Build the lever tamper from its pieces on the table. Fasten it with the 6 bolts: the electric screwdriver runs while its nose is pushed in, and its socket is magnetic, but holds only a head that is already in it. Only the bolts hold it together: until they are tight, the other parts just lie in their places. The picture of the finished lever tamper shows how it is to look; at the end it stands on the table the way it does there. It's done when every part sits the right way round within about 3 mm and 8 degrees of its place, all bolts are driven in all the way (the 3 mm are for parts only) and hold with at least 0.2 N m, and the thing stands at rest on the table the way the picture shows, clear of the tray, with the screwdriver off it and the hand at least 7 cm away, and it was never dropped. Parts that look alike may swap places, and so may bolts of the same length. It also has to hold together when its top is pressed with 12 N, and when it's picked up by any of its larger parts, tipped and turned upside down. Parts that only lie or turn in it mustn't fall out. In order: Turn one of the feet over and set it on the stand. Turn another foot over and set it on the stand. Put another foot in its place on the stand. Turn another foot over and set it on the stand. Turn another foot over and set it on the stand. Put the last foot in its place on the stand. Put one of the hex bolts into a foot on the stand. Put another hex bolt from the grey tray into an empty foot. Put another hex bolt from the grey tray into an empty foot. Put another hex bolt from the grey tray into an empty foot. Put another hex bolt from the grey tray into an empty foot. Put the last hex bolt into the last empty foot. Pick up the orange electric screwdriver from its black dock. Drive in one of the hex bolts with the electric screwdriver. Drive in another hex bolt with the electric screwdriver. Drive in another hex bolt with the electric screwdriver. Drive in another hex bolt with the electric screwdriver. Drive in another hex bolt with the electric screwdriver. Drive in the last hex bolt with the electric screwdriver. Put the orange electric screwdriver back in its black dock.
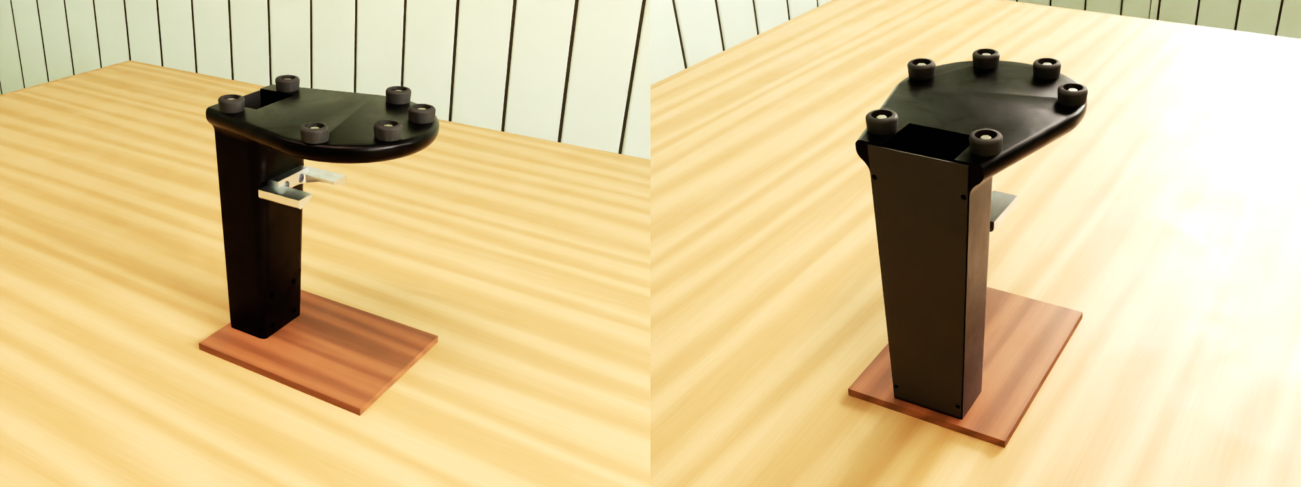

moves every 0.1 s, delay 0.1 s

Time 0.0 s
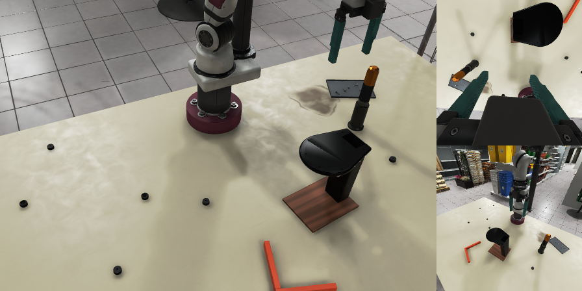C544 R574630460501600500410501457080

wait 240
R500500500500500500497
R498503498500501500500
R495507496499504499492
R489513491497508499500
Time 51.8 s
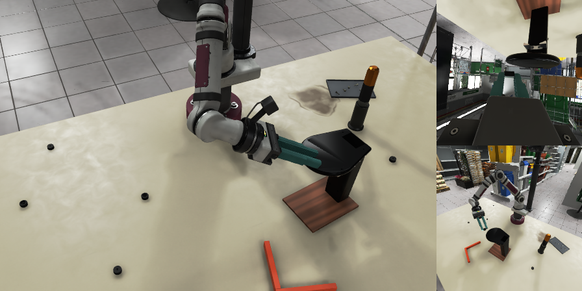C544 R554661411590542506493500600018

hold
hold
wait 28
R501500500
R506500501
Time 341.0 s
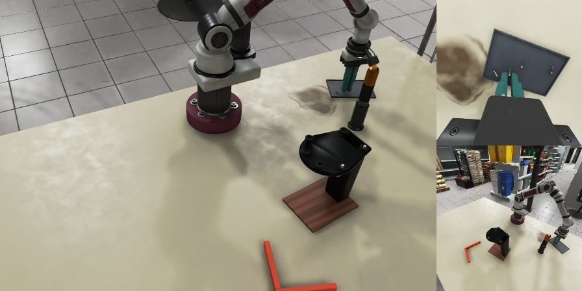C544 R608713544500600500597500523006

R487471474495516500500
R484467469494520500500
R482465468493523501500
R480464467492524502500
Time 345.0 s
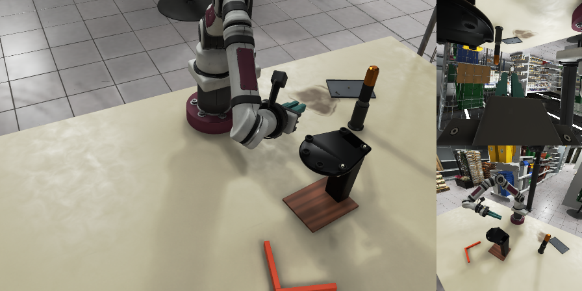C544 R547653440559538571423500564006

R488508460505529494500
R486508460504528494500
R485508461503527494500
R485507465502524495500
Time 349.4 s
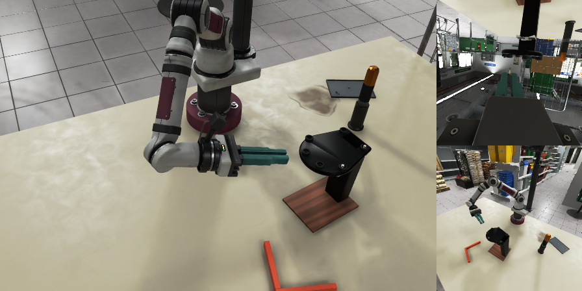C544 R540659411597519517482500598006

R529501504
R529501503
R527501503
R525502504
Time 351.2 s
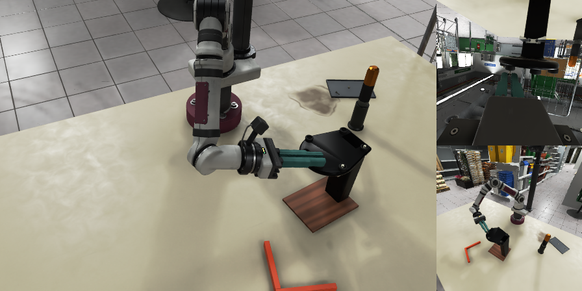C544 R558664414597518517482500598006

hold
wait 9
R500501500
hold
hold
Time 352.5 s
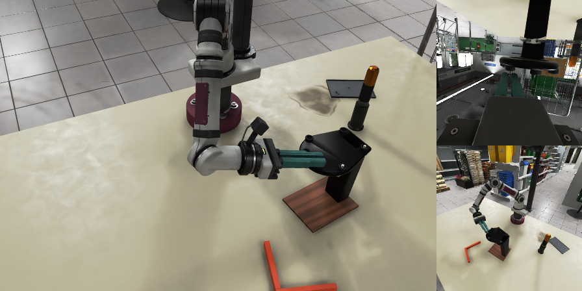C544 R558664414597518517483500598006

hold
R500500500
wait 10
R500501501
hold
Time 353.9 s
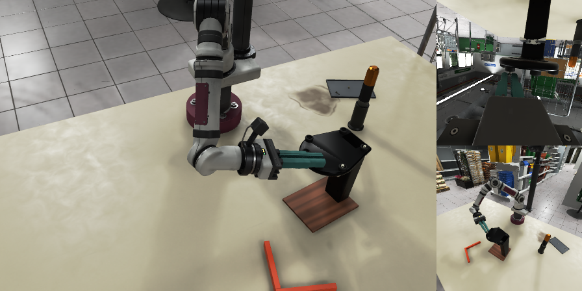C544 R558664414597519517483500598006

hold
hold
R500501500
R500502500
hold
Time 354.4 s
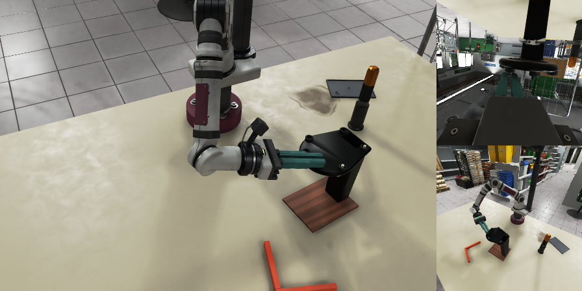C544 R558665414597519517483500598006

R500501500
hold
hold
hold
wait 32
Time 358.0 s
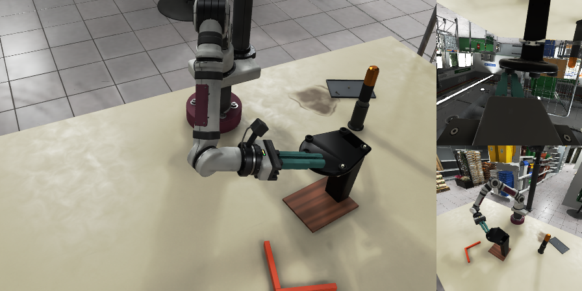C544 R558665414597518517483500598006

hold
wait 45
R500500500500500500514
R500500500500500500506
hold
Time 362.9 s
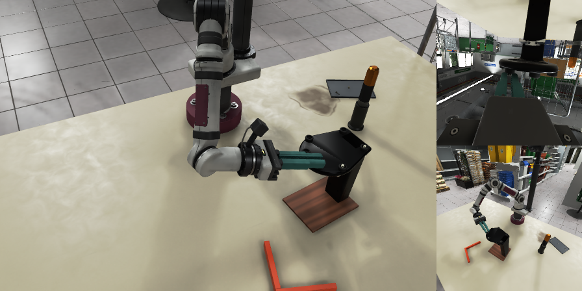C544 R558665414597518517483500598020

hold
hold
hold
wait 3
R500496500
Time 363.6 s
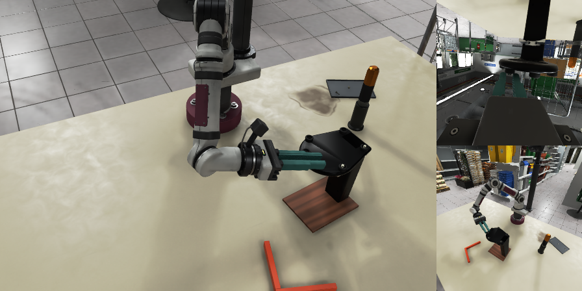C544 R558665414597518517483500598012

R500490501
R503487508499496502500
R506488517499490503500
R508487529499484505500
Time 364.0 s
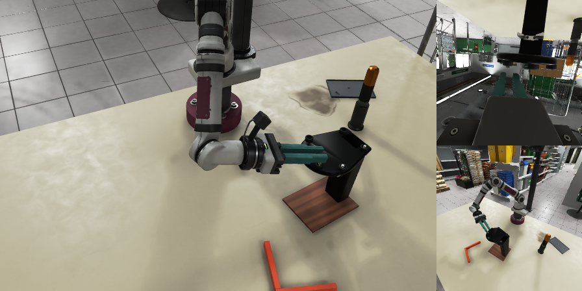C544 R559661418595521523476500597012

R509485539498478506500
R509484544497474507500
R508484547496471508500
R507486547495470507500
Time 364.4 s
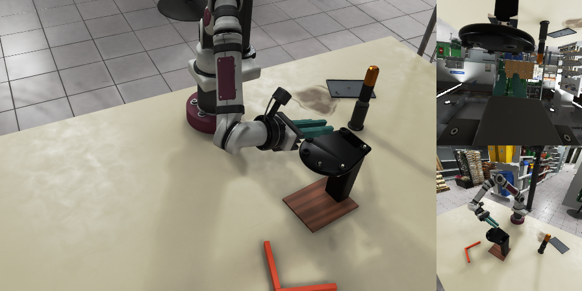C544 R563654436578533553444500583012

R506488544494470507500
R504491541494470506500
R502493540493469505500
R502495538493469504500
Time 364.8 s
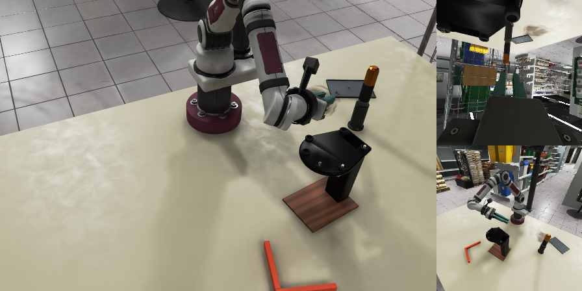C544 R564650454545546577414500550012

R503498535492470504500
R503500533492470503500
R502501530492470501500
R501503527491471500500
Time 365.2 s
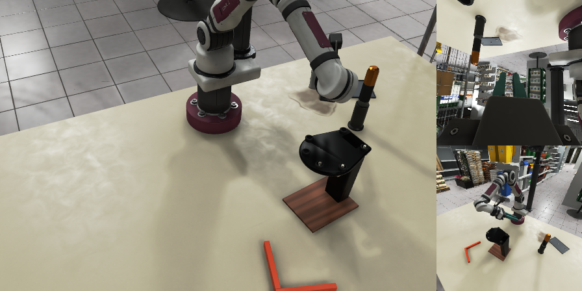C544 R565650469507557582400500508012

R501505526491471500500
R502506525491471499500
R504508524492471498500
R505510522492471496500
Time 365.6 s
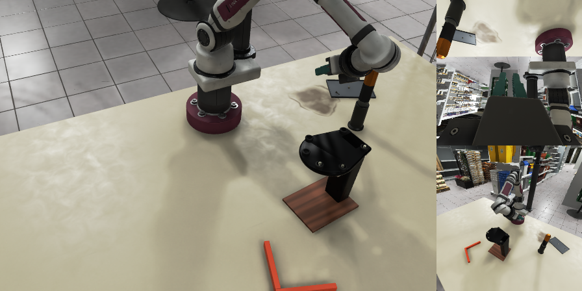C544 R566652480474568568406500465012

R506511520492471495500
R508512520493472495500
R510513519493472494500
R511514518494472493500
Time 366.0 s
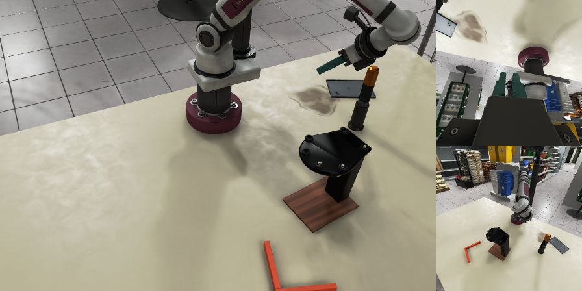C544 R569658489455578544430500428012

R512516518495471492500
R514518518495472492500
R516519518496472491500
R518519519498472490500
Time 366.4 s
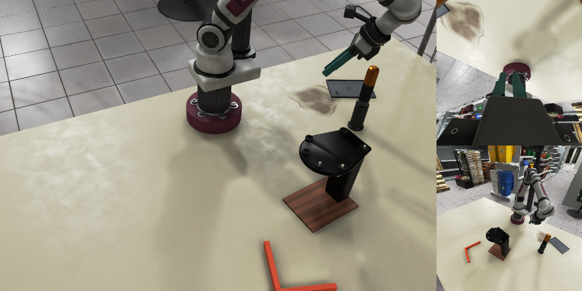C544 R574665496450584520462500407012

R519520521499472490500
R520521523499472490500
R522523524500471490500
R523525525502471490500
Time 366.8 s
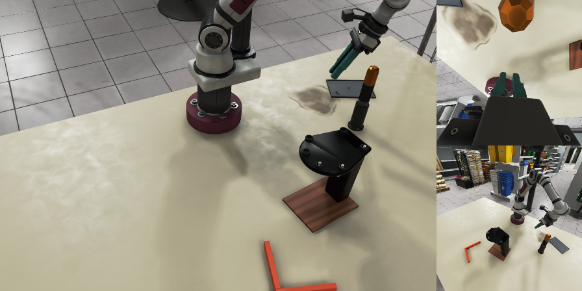C544 R582674505458591498505500400012

R523526527503472490500
R524527529504472490500
R525528531505472490500
R526528534506472491500
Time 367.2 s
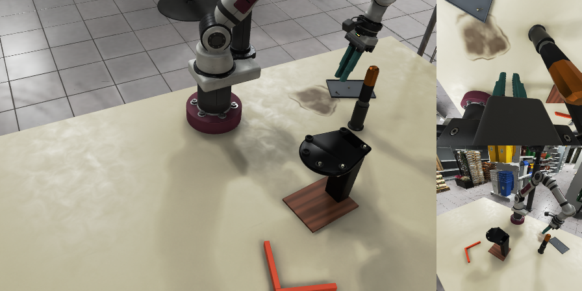C544 R592685517474596487547500412012

R527529536507471492500
R527530537508472492500
R525531537508473493500
R523529538508474494500
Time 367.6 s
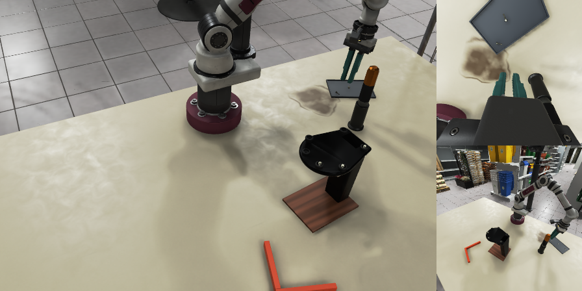C544 R603698533490599488580501440012

R522527539509476495500
R519524535508479496500
R515520529507483497500
R511514521505488497500
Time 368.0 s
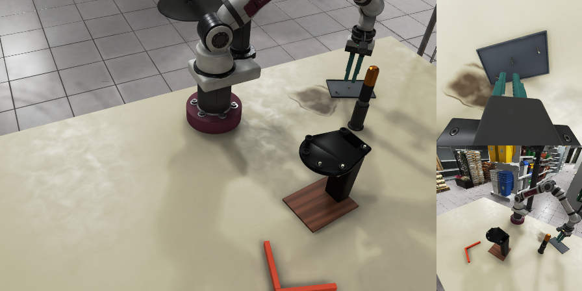C544 R612710551498600497596501473012

R508509514504492498500
R505505507503496499500
hold
hold
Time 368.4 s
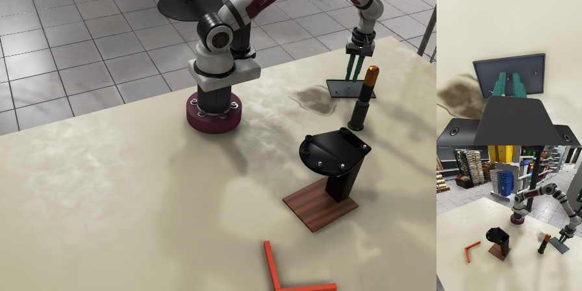C544 R614713555499600500598501481012

hold
hold
R500500500
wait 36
R499502497
R498505492
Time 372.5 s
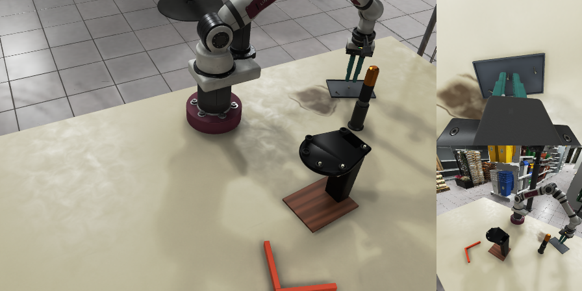C544 R614713555500600501598500481012

R498507489
R497508490
R498508493
R499507496
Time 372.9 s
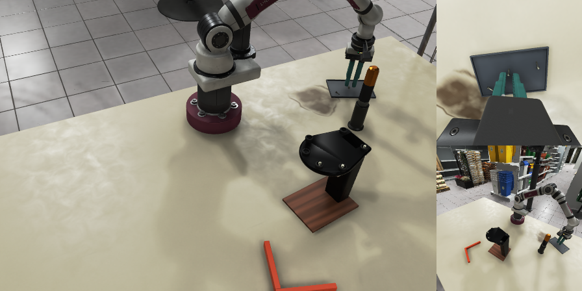C544 R613715551500600501598500481012

R500505499
R500503500
R500502500
hold
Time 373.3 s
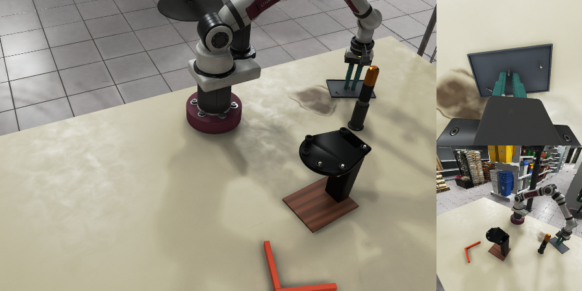C544 R613718550500600501598500481012

R499501499
R499501500500499500494
hold
R500501500
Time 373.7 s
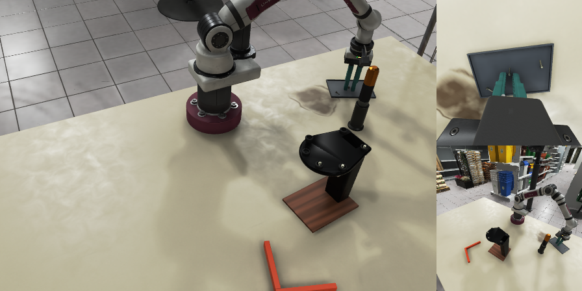C544 R613718550500600501598500481010

hold
hold
R500501500500500500497
hold
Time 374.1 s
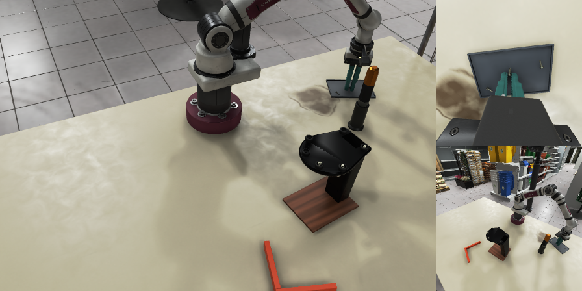C544 R613718550500600501598500481006

hold
hold
R500501500500500500505
hold
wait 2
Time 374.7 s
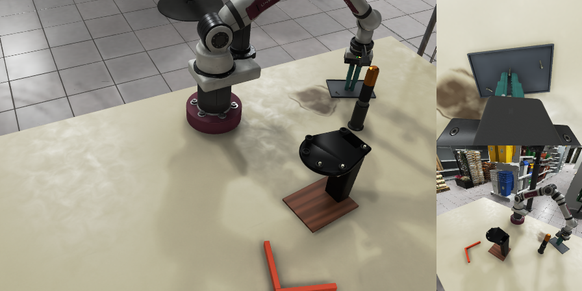C544 R613718550500600500598500481006

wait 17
R500497500
R500492499
R497487493497500500500
R493484485495501501500
R488480475492501502500
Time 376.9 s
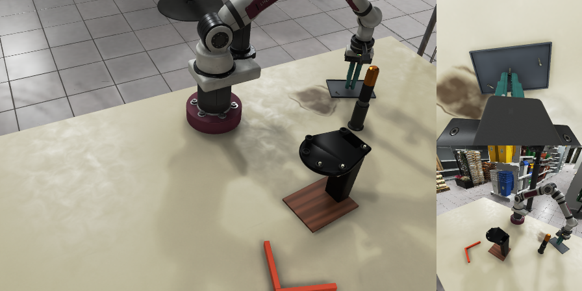C544 R612714548500600498598500481006

R484477466488500503500
R482473461485500504500
R482471460484501505500
R481470459483501504500
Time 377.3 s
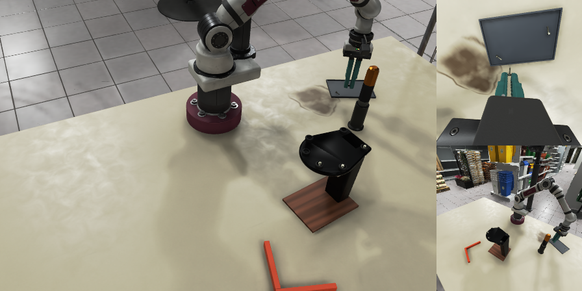C544 R606703533497598482598500481006

R479470458482501504500
R478470457482501505500
R478470457481501505500
R478470458479501505500
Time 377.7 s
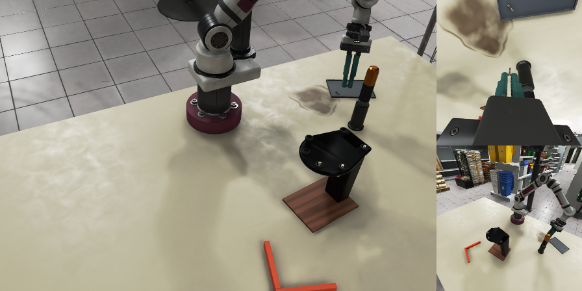C544 R597691515492591459598500480006

R478471459478501506500
R479471458477501506500
R480470456476501506500
R482469454475501506500
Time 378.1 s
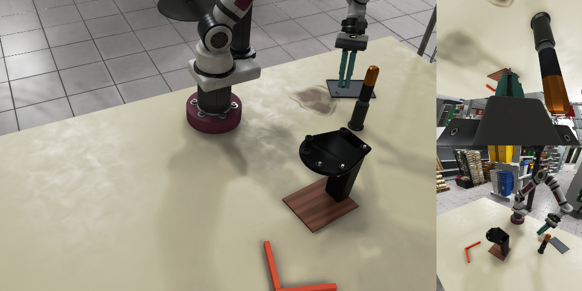C544 R589680499486576437598500479006

R484469453474501506500
R486472454474501507500
R489475455475501507500
R493480461478500505500
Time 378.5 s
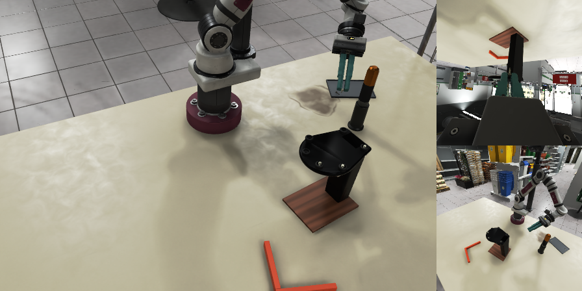C544 R582666477480544413597500477006

R496484467482500504500
R498489477487500503500
R499493485491500502500
R499497492495500501500
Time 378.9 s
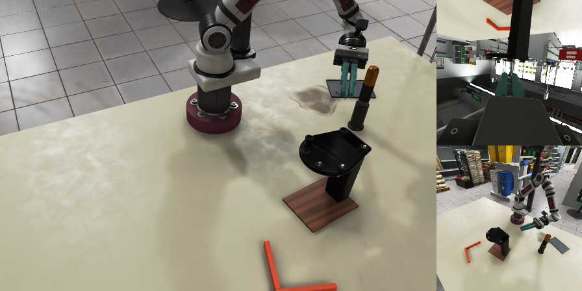C544 R581660465478524405597500477006

hold
hold
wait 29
R500500498
R498500493
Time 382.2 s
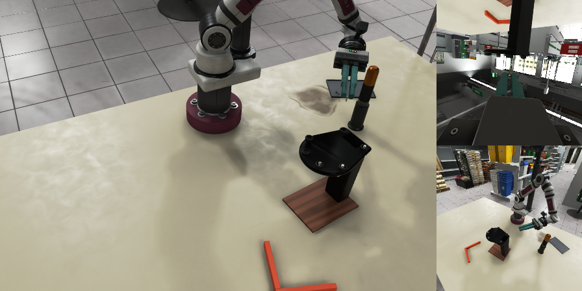C544 R580659463477519404597499477006

R497500486
R495500478
R494500473
R493500471
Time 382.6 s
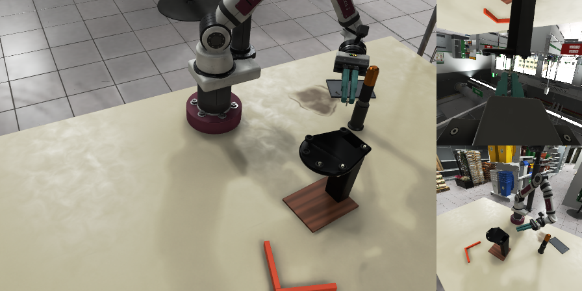C544 R579659455477519405597499477006

R493501472
R493502475
R494503479
R497504487
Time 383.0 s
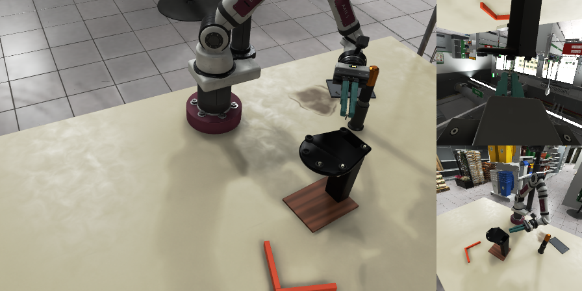C544 R576660443477519405597499477006

R499506494
R500507497
R500507499
R500504500
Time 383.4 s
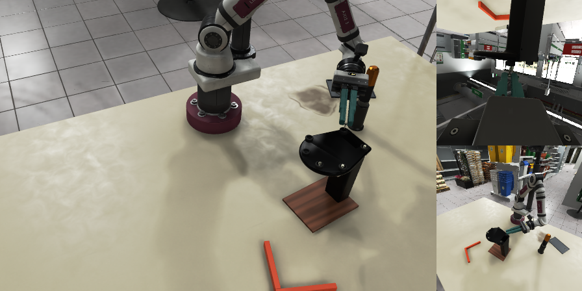C544 R575663440477519404597499477006

R500502500
hold
hold
R500501500
